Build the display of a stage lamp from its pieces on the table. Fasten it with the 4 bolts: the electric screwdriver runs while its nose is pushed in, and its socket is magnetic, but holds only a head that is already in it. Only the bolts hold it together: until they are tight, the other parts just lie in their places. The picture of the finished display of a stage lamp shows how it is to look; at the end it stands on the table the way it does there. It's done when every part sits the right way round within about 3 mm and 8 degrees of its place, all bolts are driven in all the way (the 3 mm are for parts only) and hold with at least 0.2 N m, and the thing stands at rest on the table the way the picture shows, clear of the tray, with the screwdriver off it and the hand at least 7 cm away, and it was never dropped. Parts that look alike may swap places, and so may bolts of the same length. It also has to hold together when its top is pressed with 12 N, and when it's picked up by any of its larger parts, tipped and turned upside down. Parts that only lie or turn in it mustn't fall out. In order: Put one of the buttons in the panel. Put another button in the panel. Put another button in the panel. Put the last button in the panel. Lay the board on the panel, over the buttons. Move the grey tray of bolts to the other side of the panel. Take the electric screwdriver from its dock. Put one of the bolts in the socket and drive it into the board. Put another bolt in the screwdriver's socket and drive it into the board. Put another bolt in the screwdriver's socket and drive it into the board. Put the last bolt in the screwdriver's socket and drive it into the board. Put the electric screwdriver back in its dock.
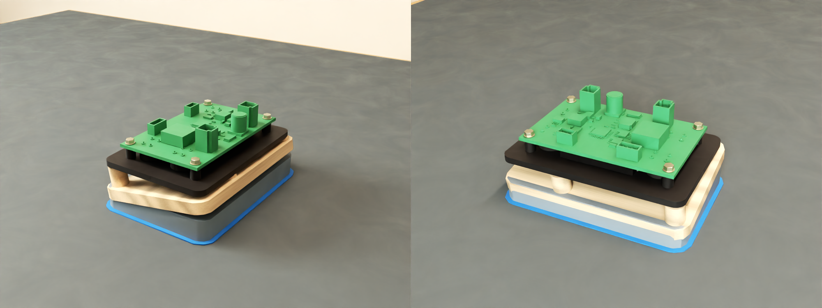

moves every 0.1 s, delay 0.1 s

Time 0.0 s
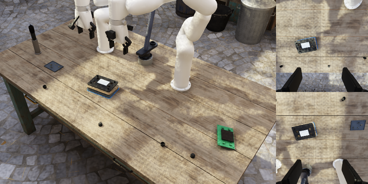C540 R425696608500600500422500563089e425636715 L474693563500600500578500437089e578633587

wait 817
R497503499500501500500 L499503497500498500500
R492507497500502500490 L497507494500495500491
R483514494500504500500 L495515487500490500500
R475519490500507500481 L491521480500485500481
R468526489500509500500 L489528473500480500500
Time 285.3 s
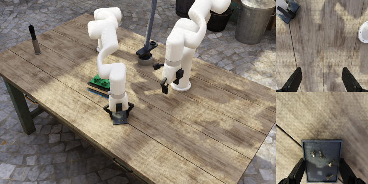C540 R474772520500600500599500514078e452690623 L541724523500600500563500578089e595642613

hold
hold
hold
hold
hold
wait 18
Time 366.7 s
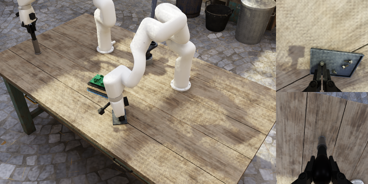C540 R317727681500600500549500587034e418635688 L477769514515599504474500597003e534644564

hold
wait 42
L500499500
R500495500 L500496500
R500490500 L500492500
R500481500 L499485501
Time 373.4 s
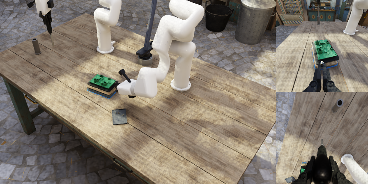C540 R363692643499600500522500598034e445634710 L470745555434539564569499572003e552637567

R544499465500492499500
R543500464500492499500
R544500463499492500500
R542499465499492500500
R542498465500492500500
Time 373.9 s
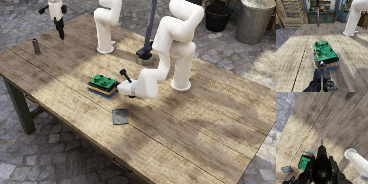C540 R386692625500600500507500600034e446634712 L470745555433537564569500572003e552637566

R542498465500492500500
R544498463500492500500
R543498464500492500500
R543499464500492499500
R541499465499492499500
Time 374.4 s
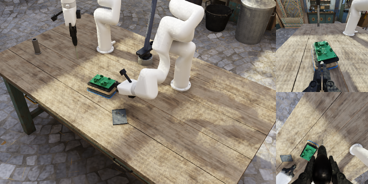C540 R409691606499600501492499600034e444633707 L470745555433537564569500572003e552637566

R542499464499492500500
R544499463500492500500
R542499465500492500500
R542499464499492500500
R543499464499492500500
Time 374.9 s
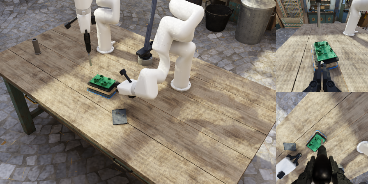C540 R431691587500600500478500598034e440632695 L470745555433538564569500572003e552637566

R542499464500492500500
R543498464500492500500
R544498464500492500500
R543499466500492500500
R536499469499494500500
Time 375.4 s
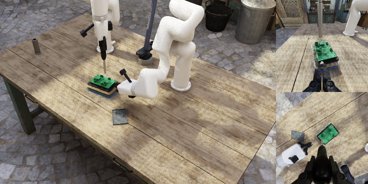C540 R455691569499600501464499593034e439634675 L470745555433538564569500572003e552637566

R531498472499495499500
R522499480499496499500
R514499488500497500500
R507498495
hold
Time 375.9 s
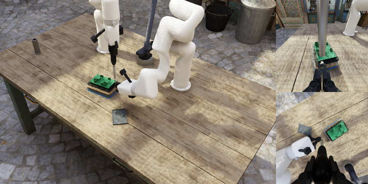C540 R467690558500600500457500590034e440640660 L470745555433537564569500572003e552637566

hold
hold
hold
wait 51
L500498500
L500495501
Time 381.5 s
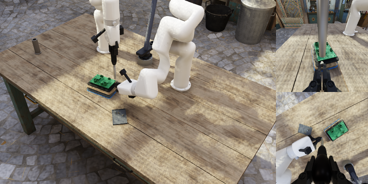C540 R468690558500600500457500590034e440640660 L470745555433537564569500572003e552637566

L500492501
L500489501
L500488501
L500490500
L500492500
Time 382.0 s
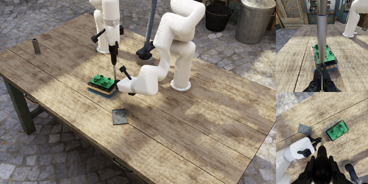C540 R467690558500600500457500590034e440640660 L470740556433538564569500572003e553636570

L500495500
hold
L500498500
L499498500
hold
hold
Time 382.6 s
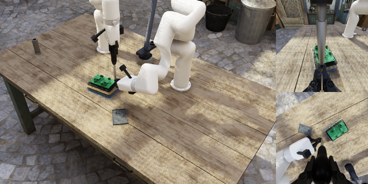C540 R467690558500600500457500590034e440640659 L470739556433538564569500572003e554635572

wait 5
L500500500
L500501500
L500502500
L499501500
L498500500
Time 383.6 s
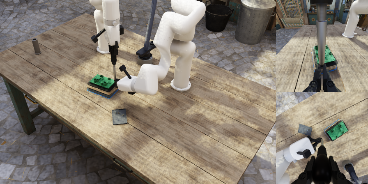C540 R467690558499600500457500590034e440640659 L470739556433538564569500572003e554635571

hold
L499499500
L500499500
R501499500500503499500 L501498500
R501500500500511499500
R500500500499517499500
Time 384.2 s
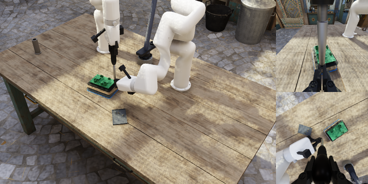C540 R467690558499600500458499591034e440640659 L469739556433538564569500572003e554635571

R500500500499520500500
R500500499500520500500
R500501499500519500500
R499500500500514499500
R500500500499503499500
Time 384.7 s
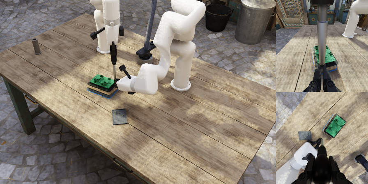C540 R467690558499600500491500600034e441640659 L470739556433538564569500572003e554635571

R501500500499496500500
R501500500500496500500
hold
hold
hold
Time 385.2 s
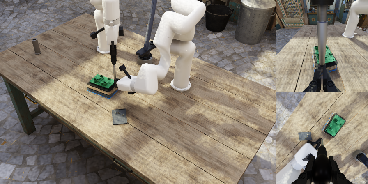C540 R467690558499600500492500600034e441640660 L470739556433538564569500572003e554635571

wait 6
R500500500500505499500
R500500499500513499500
R500500499500519500500 L500500500500500501500
R500500500499520500500
R500500500499519500500
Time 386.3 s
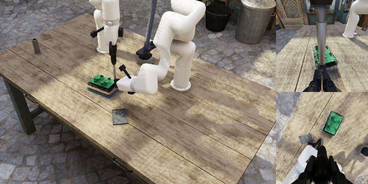C540 R467690558499600501512500599034e441640659 L470739556433537564569500572003e554635571

R499499500499519499500
R500498499500519500500
R500498500499519500500 L500500500
hold
R500498500499500499500
